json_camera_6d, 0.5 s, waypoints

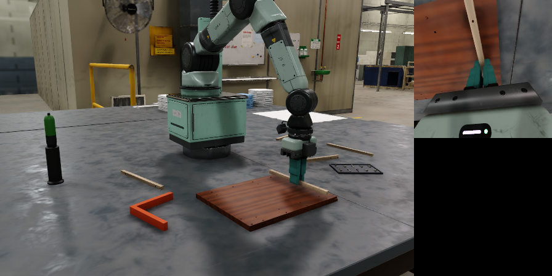R 260 118 978, 0 97 23, 83 -12 54, 9. Camera 371, 0 -97 -22
{"arm": {"position": [0.260, 0.118, 0.978], "rotation": [-0.551, -0.190, 0.813, 0.834, -0.121, 0.538], "gripper": 0.009}}

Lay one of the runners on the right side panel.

{"arm": {"position": [0.260, 0.124, 0.978], "rotation": [-0.550, -0.188, 0.814, 0.835, -0.119, 0.537], "gripper": 0.000}}
